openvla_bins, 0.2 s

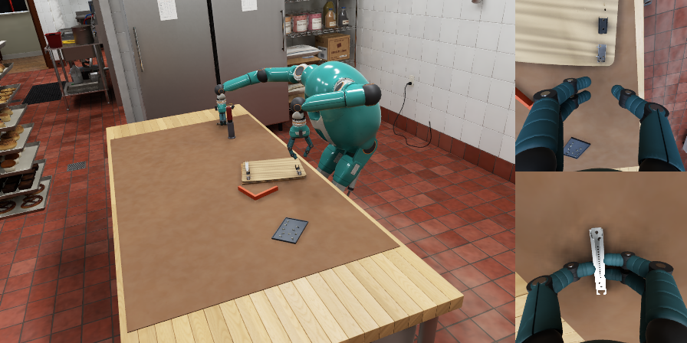R -225 -314 2693, 7 89 44, 5 44 -90, 8, tips 0 -15 129, 12 10 130, -12 10 131. L 195 -78 1857, 7 89 45, 100 -9 3, 29, tips 0 24 145, 12 -22 146, -12 -23 146. Base. Camera 1669, -7 -89 -45

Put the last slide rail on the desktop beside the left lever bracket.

128 126 127 128 128 128 0 128 128 128 128 128 128 128 128 128 128 128 128 128 128 128 59 128 128 128 128 128 128 128 128 128 128 128 128
